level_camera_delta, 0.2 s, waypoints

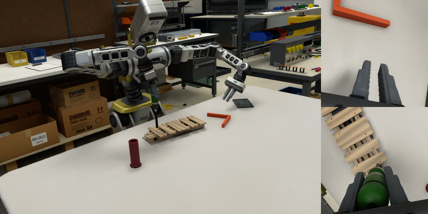R -48 402 1286, 25 96 7, 25 0 -97, 31. L 344 566 1642, -60 74 -32, -73 -33 60, 14. Base. Camera 1398, -2 34 94, 100 7 0

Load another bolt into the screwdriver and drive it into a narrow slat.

R498509496500500500490 L522502512510489489500 B500500500
